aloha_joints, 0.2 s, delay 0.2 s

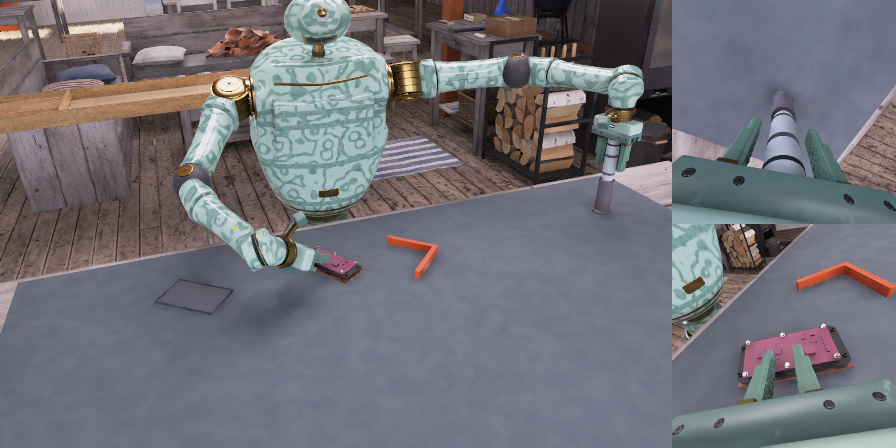R joints 79 28 -77 62 -85 108 -136, 513 -87 801, -53 68 -50, 79 62 1, 23. L joints 129 81 -117 53 -121 110 -137, 419 710 901, -1 0 -100, -95 -30 1, 56. Torso joints 209. Base. Camera 1671 -249 1503, -87 15 -47, 20 98 -5
[2.258, 1.416, -2.045, 0.929, -2.115, 1.924, -2.390, 0.51, 1.374, 0.481, -1.348, 1.074, -1.483, 1.885, -2.372, 0.21, 0.209, 0.000, 0.000, 0.000]

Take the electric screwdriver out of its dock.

[2.265, 1.425, -2.043, 0.946, -2.125, 1.925, -2.383, 0.07, 1.374, 0.482, -1.348, 1.076, -1.482, 1.884, -2.371, 0.21, 0.209, 0.000, 0.000, 0.000]
